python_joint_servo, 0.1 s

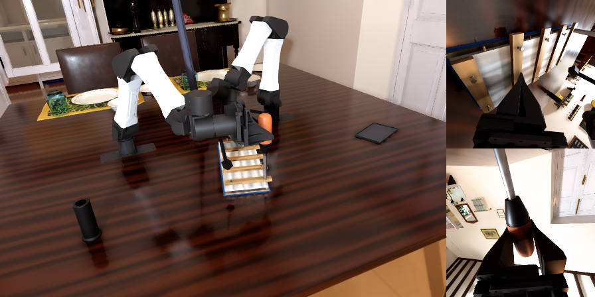R joints 26 27 108 -45 38 0, 483 54 163, 21 98 0, -98 21 0, 37. L joints 68 -8 145 7 115 -60, 269 62 39, 59 -33 -74, 64 -37 67, 0. Camera 1188 -324 542, -84 29 -46, 36 93 -7
right.servo_j([0.453, 0.475, 1.887, -0.787, 0.669, -0.008])
right.gripper.move(0.037)
left.servo_j([1.193, -0.135, 2.539, 0.121, 2.006, -1.041])
left.gripper.move(0.000)

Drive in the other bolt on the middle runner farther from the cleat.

right.servo_j([0.451, 0.475, 1.887, -0.794, 0.668, 0.001])
right.gripper.move(0.027)
